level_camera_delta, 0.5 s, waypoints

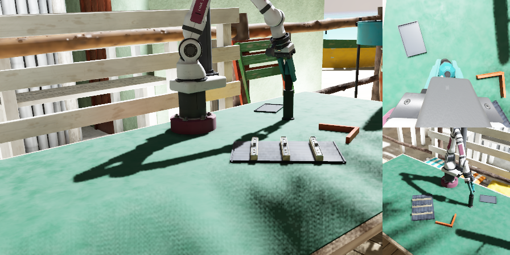R 362 236 1517, 29 92 26, 68 0 -74, 27. Camera 396, -1 26 96, 100 5 0

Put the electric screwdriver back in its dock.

R500501499500500500523
